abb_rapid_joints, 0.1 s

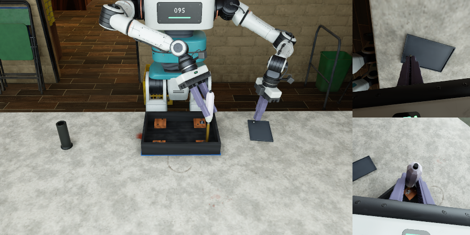R joints 99 9 -110 81 -105 40 -137, 601 105 181, 48 43 -77, 67 -74 0, 28. L joints 36 59 -40 98 73 -91 -47, 434 344 44, -2 -14 -99, 96 27 -6, 2. Torso joints 354. Base. Camera 1538 -31 781, -83 1 -56, 1 100 0
T_ROB_R: MoveAbsJ [99.0,8.6,-109.7,80.9,-104.8,39.9,-137.4], vmax, fine, tool0;
T_ROB_R: g_MoveTo 28.1;
T_ROB_L: MoveAbsJ [35.7,58.8,-39.7,98.2,73.2,-90.9,-47.0], vmax, fine, tool0;
T_ROB_L: g_MoveTo 1.9;
Set_torso [354.1];
Set_base [0.0,0.0,0.0];

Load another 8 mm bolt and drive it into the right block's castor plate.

T_ROB_R: MoveAbsJ [100.1,8.9,-108.9,81.7,-103.4,40.8,-138.3], vmax, fine, tool0;
T_ROB_R: g_MoveTo 0.2;
T_ROB_L: MoveAbsJ [34.9,58.3,-37.7,96.3,76.2,-90.6,-40.5], vmax, fine, tool0;
T_ROB_L: g_MoveTo 0.1;
Set_base [0.1,0.0,0.0];
